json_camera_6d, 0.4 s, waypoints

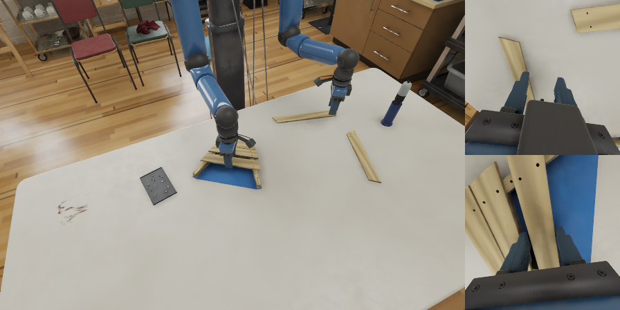R -8 18 1023, 5 64 77, -23 76 -61, 44. L 427 -201 1108, 5 64 77, -22 76 -62, 44. Base. Camera 832, -6 -64 -76
{"right": {"position": [-0.008, 0.018, 1.023], "rotation": [0.971, 0.148, -0.190, -0.234, 0.757, -0.610], "gripper": 0.044}, "left": {"position": [0.427, -0.201, 1.108], "rotation": [0.974, 0.140, -0.179, -0.222, 0.756, -0.616], "gripper": 0.044}, "base": [0.000, 0.000, 0.000]}

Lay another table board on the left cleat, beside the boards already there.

{"right": {"position": [-0.008, 0.018, 1.020], "rotation": [0.970, 0.145, -0.192, -0.221, 0.855, -0.469], "gripper": 0.044}, "left": {"position": [0.427, -0.200, 1.108], "rotation": [0.974, 0.137, -0.182, -0.221, 0.761, -0.610], "gripper": 0.044}, "base": [0.000, 0.000, 0.000]}
